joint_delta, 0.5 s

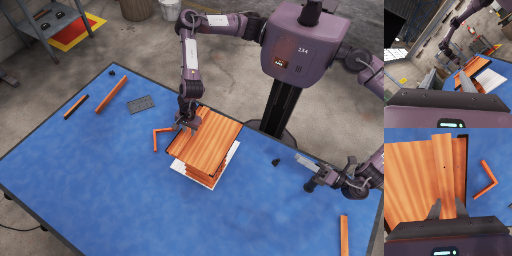R joints 113 40 -126 88 -70 18 -47, 537 -263 183, 0 -1 -100, 6 -100 1, 34. L joints 45 71 -63 91 4 73 23, 503 203 331, 3 -98 17, -63 -15 -76, 58. Torso joints 730. Base. Camera 1067 143 1186, -46 -33 -83, -55 84 -4

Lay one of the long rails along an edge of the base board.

R501508499497501505490466
